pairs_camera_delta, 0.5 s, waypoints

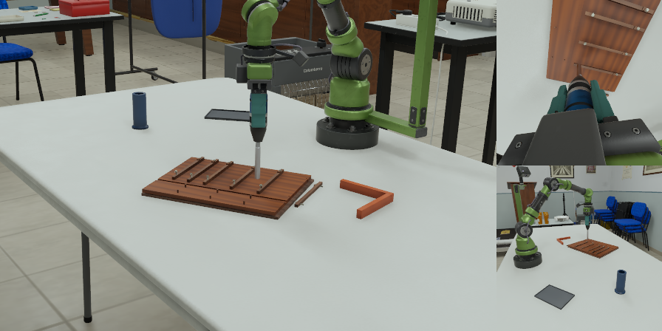R 20 -99 1540, -1 94 33, -3 -33 94, 37. Camera 598, 2 -94 -33

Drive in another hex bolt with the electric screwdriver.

position x=+4 y=+3 z=+1 rotation rx=+0.0 ry=+0.6 rz=+0.2 grip=-37
